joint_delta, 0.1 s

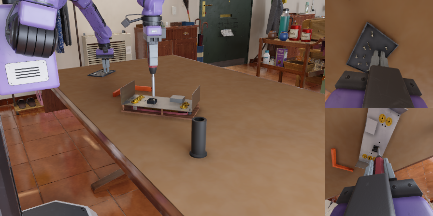R joints 165 -4 11 112 18 -61 45, 451 -162 952, 0 1 -100, -30 -95 -1, 28. L joints 125 19 -28 80 29 -50 34, 500 532 780, 2 3 -100, 90 -44 0, 7. Torso joints 657. Base. Camera -7 -1072 1155, 45 82 -35, 88 -48 -2

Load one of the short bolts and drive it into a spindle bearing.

R501500500500500499500472 L494502503498500504498502 B500500500
